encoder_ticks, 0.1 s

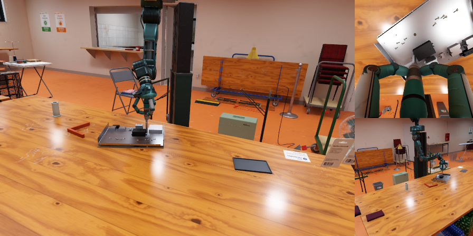R joints -77 11 100 23 -77 147, 134 417 127, -1 1 -100, 36 -93 -2, 24, tips 0 -21 136, 19 11 136, -16 9 136. Torso joints 747. Base. Camera 199 1485 494, -19 -92 -34, -98 19 5
1177,2176,3187,2308,1173,3725,24,0,-21,136,19,11,136,-16,9,136,747,0,0,2048

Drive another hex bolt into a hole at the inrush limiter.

1177,2176,3187,2308,1173,3725,9,0,-5,124,2,-5,120,-3,-4,124,747,0,0,2048
